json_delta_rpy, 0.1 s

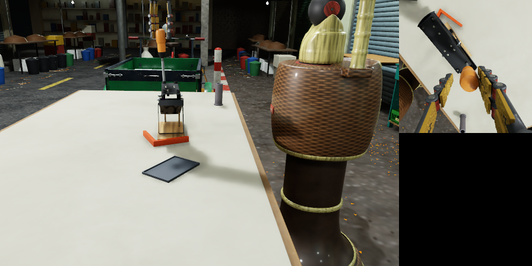R 642 -7 367, 0 -1 -100, 90 -45 1, 51. Base. Camera 455 1289 400, 3 -95 -31, -100 -3 1

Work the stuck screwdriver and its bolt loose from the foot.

{}
